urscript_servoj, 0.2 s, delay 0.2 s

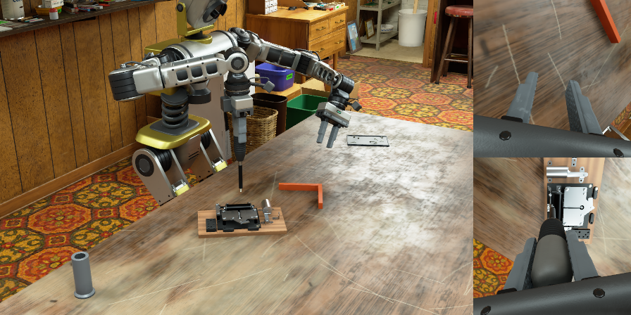R joints 112 68 -97 107 -78 98 -11, 406 -323 244, 2 2 -100, 76 -64 0, 32. L joints 57 50 -65 97 -81 66 6, 452 129 82, 0 -62 -79, -51 -68 53, 34. Torso joints 360. Base. Camera 1278 -1694 853, -50 78 -38, 84 53 -2
servoj([1.9470, 1.1900, -1.6964, 1.8632, -1.3634, 1.7167, -0.1881]) # right
rq_move(180) # right
servoj([0.9958, 0.8706, -1.1425, 1.6915, -1.4052, 1.1539, 0.0962]) # left
rq_move(177) # left
set_torso([0.360])
set_base([0.000, 0.000, 0.0000])

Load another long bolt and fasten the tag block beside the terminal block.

servoj([1.9827, 1.3547, -1.7623, 1.8342, -1.4247, 1.7251, -0.2485]) # right
rq_move(255) # right
servoj([1.1046, 0.9772, -1.2168, 1.6563, -1.5059, 1.3471, 0.4842]) # left
set_torso([0.363])
set_base([0.000, 0.000, 0.0001])
